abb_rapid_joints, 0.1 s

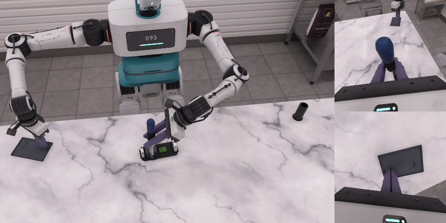R joints 73 87 -84 98 -92 79 54, 375 -513 775, 0 0 -100, -68 -73 0, 2. L joints 72 19 -62 76 100 -74 -44, 520 -68 915, -8 -71 -70, -100 8 3, 30. Torso joints 276. Base. Camera 1164 -101 1821, -65 11 -76, 16 99 0
T_ROB_R: MoveAbsJ [72.8,87.3,-84.2,98.2,-92.4,79.0,54.0], vmax, fine, tool0;
T_ROB_R: g_MoveTo 1.8;
T_ROB_L: MoveAbsJ [72.2,18.8,-61.6,75.9,100.1,-74.3,-44.4], vmax, fine, tool0;
T_ROB_L: g_MoveTo 30.2;
Set_torso [276.5];
Set_base [0.0,0.0,0.0];

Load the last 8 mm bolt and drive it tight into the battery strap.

T_ROB_R: MoveAbsJ [73.7,87.7,-83.1,98.6,-91.5,80.7,53.3], vmax, fine, tool0;
T_ROB_R: g_MoveTo 0.0;
T_ROB_L: MoveAbsJ [73.4,18.7,-62.6,79.4,97.5,-72.5,-37.5], vmax, fine, tool0;
T_ROB_L: g_MoveTo 0.0;
Set_base [-0.1,0.0,0.0];
